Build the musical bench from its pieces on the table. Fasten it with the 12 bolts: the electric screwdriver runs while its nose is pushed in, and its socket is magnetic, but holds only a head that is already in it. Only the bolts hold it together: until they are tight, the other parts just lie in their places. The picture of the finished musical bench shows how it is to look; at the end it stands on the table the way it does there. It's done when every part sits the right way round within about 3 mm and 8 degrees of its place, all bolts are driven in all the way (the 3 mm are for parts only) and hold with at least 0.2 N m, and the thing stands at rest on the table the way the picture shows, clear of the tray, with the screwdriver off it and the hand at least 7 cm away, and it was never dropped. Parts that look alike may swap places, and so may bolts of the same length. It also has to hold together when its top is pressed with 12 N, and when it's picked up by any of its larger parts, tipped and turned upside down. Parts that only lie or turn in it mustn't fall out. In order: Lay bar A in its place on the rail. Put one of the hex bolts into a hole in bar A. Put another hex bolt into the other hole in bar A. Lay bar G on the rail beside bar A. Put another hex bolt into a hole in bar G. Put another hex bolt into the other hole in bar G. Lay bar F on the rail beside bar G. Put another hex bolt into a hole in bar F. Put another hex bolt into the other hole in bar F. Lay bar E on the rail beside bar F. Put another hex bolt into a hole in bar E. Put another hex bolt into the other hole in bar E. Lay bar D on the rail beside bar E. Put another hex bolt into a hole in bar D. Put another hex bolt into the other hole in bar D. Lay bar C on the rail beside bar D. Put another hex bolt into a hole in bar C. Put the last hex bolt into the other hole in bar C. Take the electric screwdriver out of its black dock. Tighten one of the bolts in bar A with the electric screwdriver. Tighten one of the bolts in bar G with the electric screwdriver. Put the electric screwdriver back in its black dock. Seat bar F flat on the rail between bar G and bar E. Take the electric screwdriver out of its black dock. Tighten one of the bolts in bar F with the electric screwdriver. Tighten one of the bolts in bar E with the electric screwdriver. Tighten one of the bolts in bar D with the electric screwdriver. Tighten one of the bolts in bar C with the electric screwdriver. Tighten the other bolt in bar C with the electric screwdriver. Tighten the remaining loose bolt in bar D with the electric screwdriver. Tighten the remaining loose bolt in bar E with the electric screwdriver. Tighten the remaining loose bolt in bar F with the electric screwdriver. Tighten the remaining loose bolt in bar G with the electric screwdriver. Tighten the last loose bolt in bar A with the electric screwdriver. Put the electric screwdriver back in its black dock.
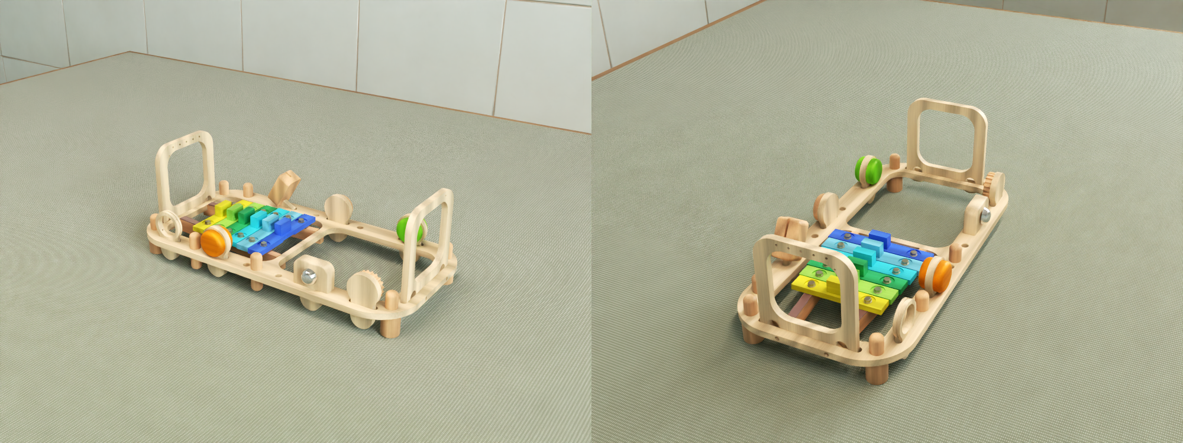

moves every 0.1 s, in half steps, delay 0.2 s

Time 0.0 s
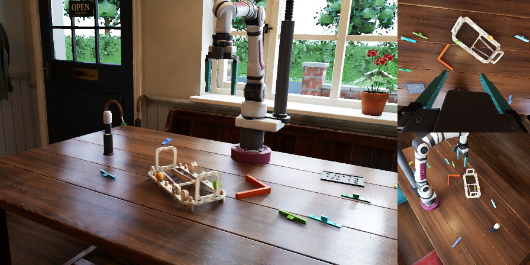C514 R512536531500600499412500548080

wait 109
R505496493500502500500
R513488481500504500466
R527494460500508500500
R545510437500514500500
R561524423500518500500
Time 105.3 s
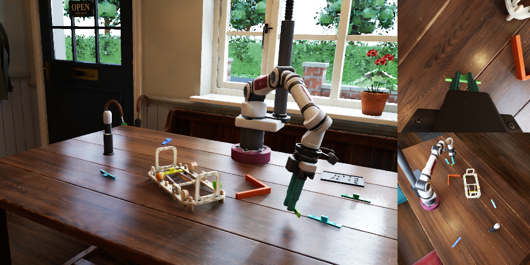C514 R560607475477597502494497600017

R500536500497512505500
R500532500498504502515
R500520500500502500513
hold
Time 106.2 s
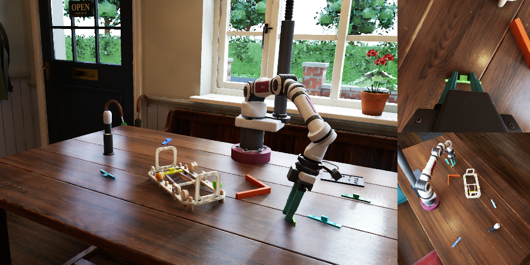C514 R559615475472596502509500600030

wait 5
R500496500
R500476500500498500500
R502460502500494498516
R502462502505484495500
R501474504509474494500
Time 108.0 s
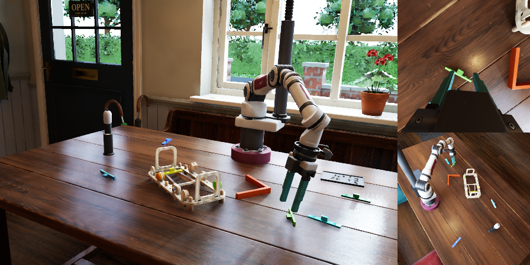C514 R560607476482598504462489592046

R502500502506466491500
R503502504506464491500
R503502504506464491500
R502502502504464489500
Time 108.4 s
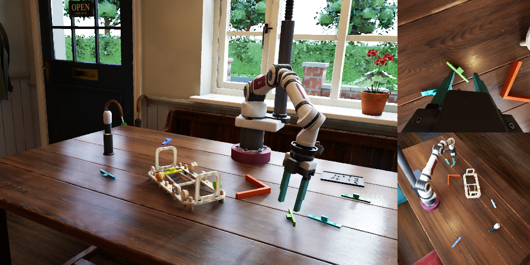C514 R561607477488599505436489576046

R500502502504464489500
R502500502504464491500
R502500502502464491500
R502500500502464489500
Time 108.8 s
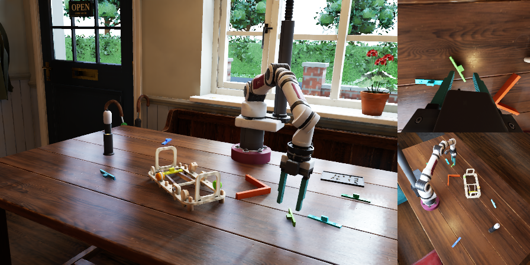C514 R561607477494600506417492555046

R502500500502464489500
R502502502500464490500
R500500502500464490500
R502500502500464490500
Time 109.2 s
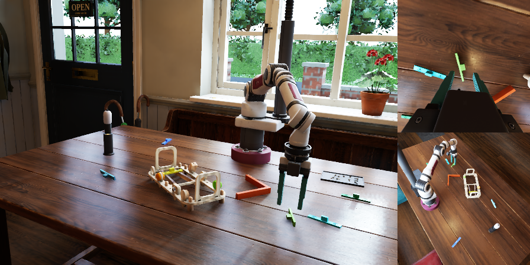C514 R562607477499600506406497534046

R502500500498464490500
R502500500498464490500
R502498500498464490500
R502498500496464491500
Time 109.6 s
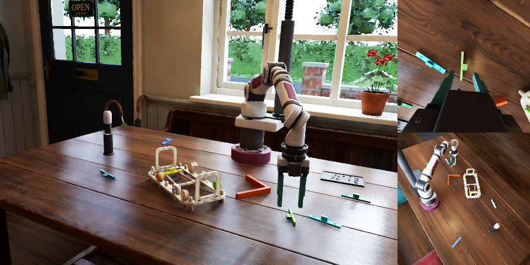C514 R562607477506600505400505505046

R502498500496464491500
R502498500496464491500
R502498500496464491500
R502498498494464491500
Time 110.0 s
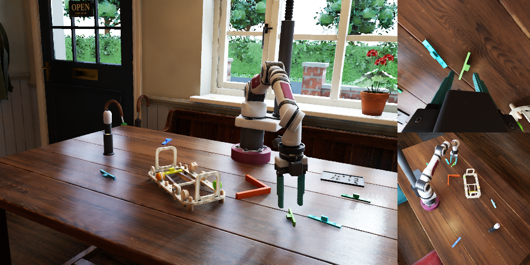C514 R563607477511599505403512478046

R502498498492466491500
R500498498492466491500
R502498498492464491500
R502498500492464491500
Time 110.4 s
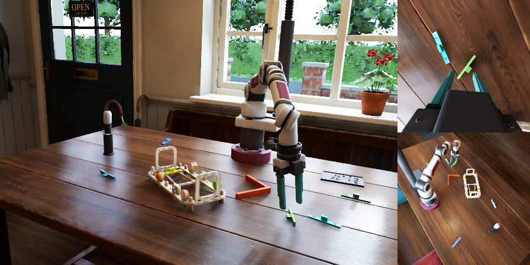C514 R563606477516599504413516453046

R502498500492464491500
R502498498492464491500
R501500496490466492500
R499498496488466492500
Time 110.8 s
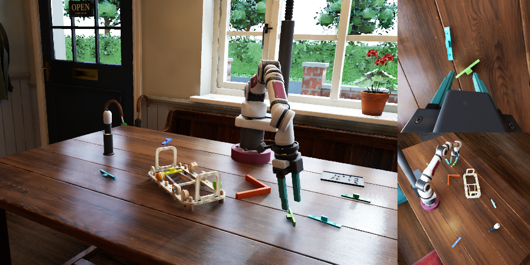C514 R563606476521598503430518431046

R500498498488466492500
R502498498488466492500
R502498498488464492500
R499498496486466492500
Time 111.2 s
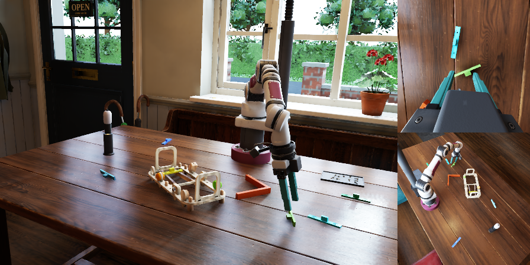C514 R563606476527596501451514414046

R499498496486466492500
R499498496487466494500
R499498496487468494500
R499502496487470494500
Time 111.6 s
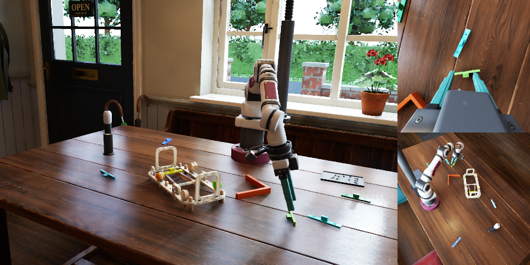C514 R563605475531595499472508404046

R500512498489478496500
R500520500493488497500
R500514500
hold
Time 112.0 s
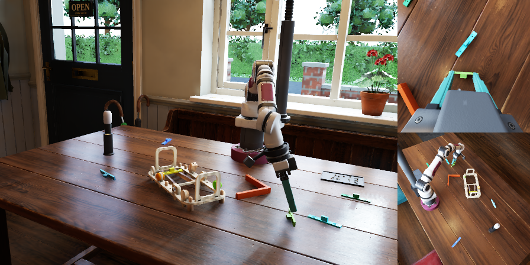C514 R563607475534594497491501400046

R500500500
hold
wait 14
R500498500500498498484
R498494502501498494500
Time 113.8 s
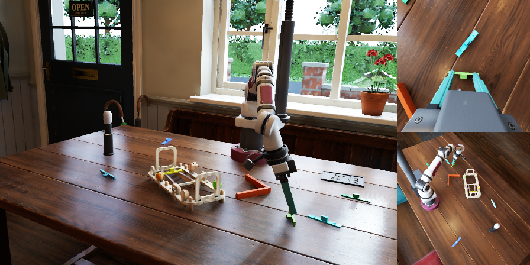C514 R563608475535594497491500400046

R498494502501500486500
R499494504504500477500
R497496507503500471500
R499496504500500467500
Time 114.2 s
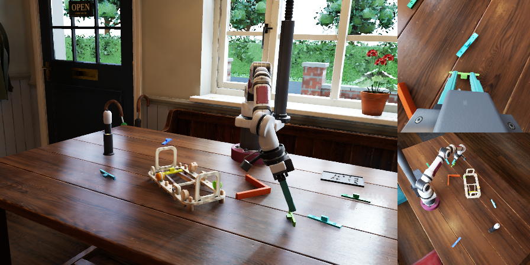C514 R563607475542591498492502400030

R498498500498500466500
R495500497496500466500
R493504495492502469500
R493512495491502473500
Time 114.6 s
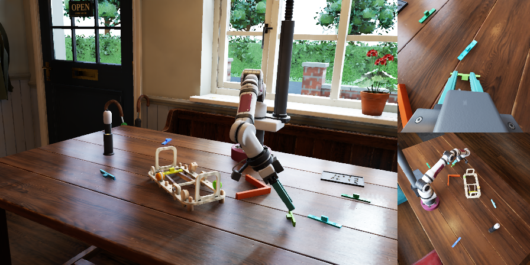C514 R562606476564577498493503400030

R493522497494502481500
R496528499496502491500
R500528498497500496500
R500524500
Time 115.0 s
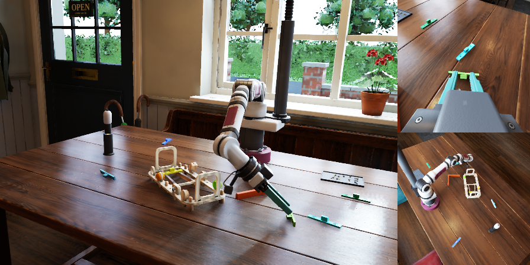C514 R561610475574567494492500400030

R500518500500500500482
hold
hold
hold
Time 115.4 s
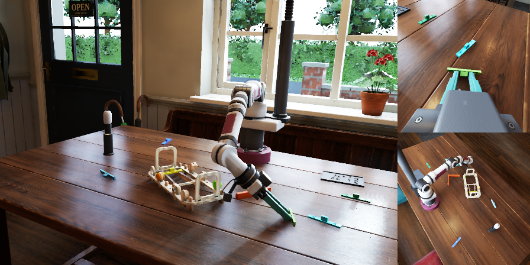C514 R561614475574567494492499400017

hold
hold
R500500500500500500490
hold
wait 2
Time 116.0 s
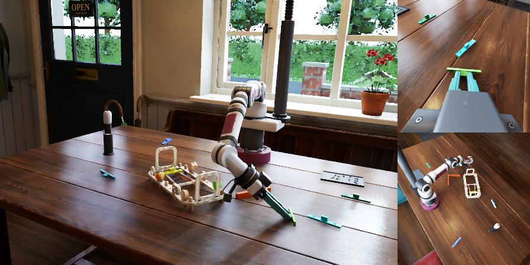C514 R561614475574567494492499400017

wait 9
R500496500
R500476500
R498454500502502502500
R483438515512502508500
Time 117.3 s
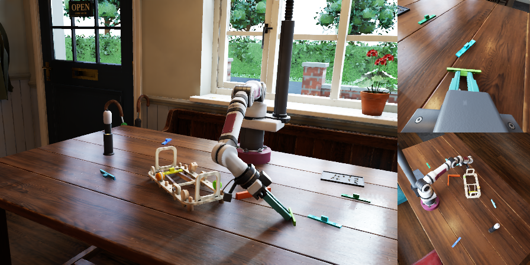C514 R561612475574567493492499400017

R467432531521504514500
R455442543528506519500
R448456548533506522500
R443470551533506524500
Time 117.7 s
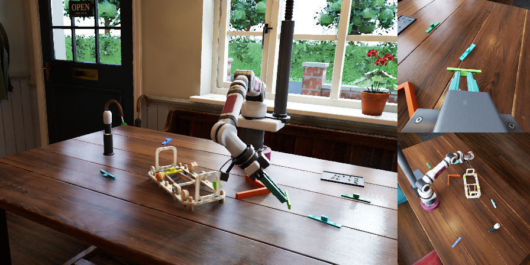C514 R555599480568574499487510401017

R443476551531508527500
R443478551529508527500
R443478551529508527500
R441476552528510527500
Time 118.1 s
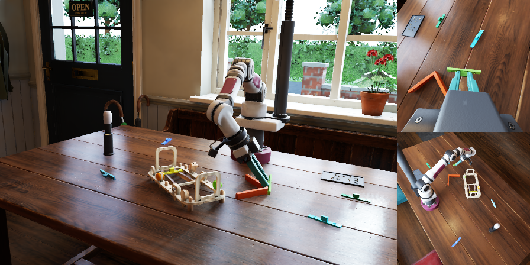C514 R543593490554583512478527406017

R439472552528510529500
R437466553526510530500
R437464553526512530500
R435466553524512532500
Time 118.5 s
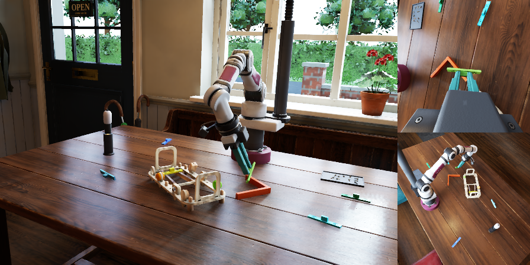C514 R532588500540589522466537414017

R432472551522512532500
R432488549522512532500
R432508549520512533500
R430518548519512535500
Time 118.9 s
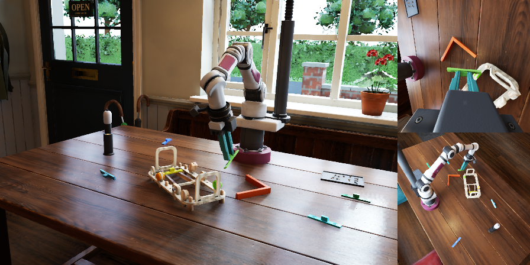C514 R518582510523592533450540424017

R429522546519510537500
R431522545517510537500
R431522544515510536500
R430518542511510537500
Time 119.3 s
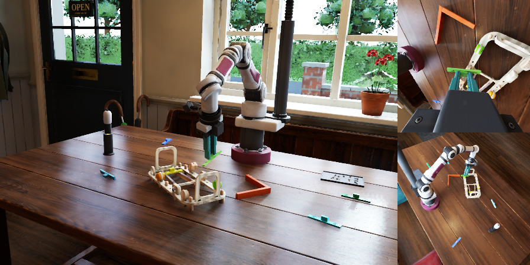C514 R504586520504590544434536434017

R430512540511510539500
R432508537509510539500
R431510535509508539500
R433520535507508539500
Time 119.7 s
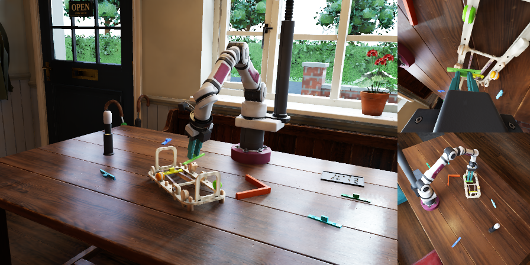C514 R488589529483584552420519443017

R438530530507506537500
R459546520505504526500
R481558508501502514500
R493550503
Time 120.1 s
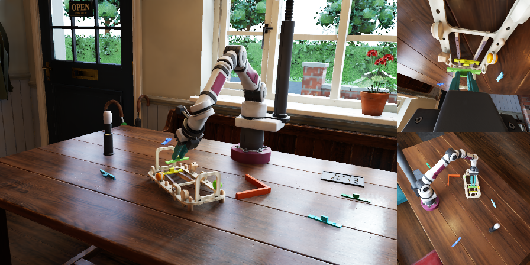C514 R476595535467575557415503448017

R498534500
R500516500
hold
hold
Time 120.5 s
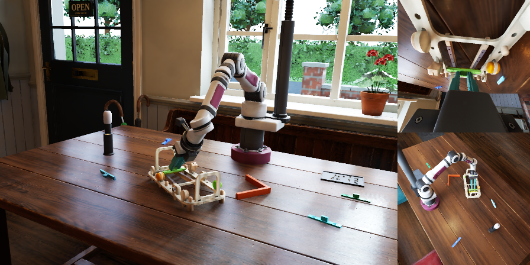C514 R475603536465574557415500448017

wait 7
R498502502502500502500
R497504505504500501500
R497506505505500503500
R498506502505500503500
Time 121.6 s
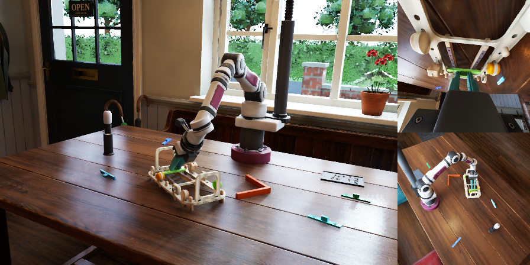C514 R475604536465574558415500448017

R500506500504500501500
R500506500504500499500
R500504500
hold
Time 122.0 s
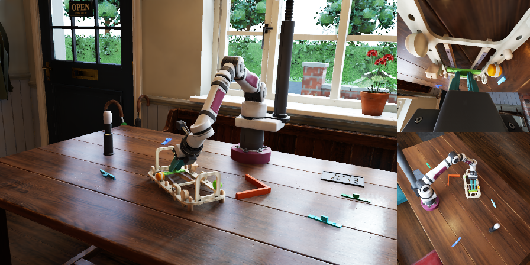C514 R475605537464571560415501448017

hold
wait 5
R500504500
R500508500
hold
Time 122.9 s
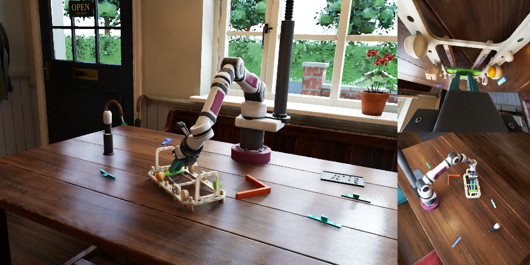C514 R475605537464571561415501448017

hold
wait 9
R500502500500500498514
R500500500500500498506
hold
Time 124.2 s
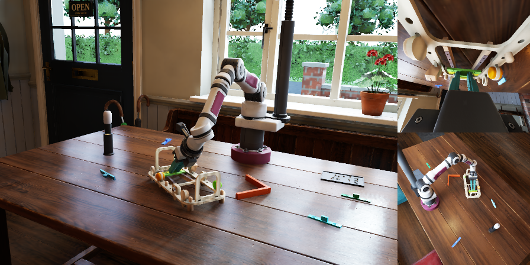C514 R475606537464571561415501448017

hold
hold
hold
hold
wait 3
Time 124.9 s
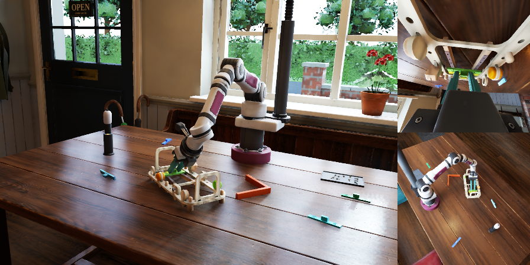C514 R475606537464571561415502448023

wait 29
R500498500
R503482495
R508462490500500500487
R524446485498502500500
R542438484495506497500
R569456479495512495500
